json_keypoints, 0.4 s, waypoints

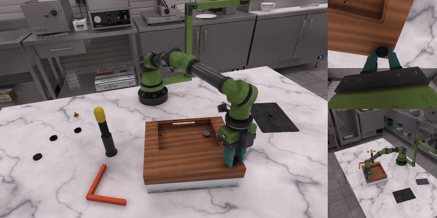R 605 145 117, 10 2 -99, -21 98 0, 32. Camera 941 -127 592, -80 16 -58, 23 97 -5
{"arm": {"points": [593.0, 142.7, 236.9, 610.4, 119.2, 117.6, 599.7, 170.2, 117.4]}}

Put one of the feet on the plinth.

{"arm": {"points": [593.2, 140.9, 232.9, 610.0, 120.8, 113.4, 599.9, 167.1, 113.6]}}
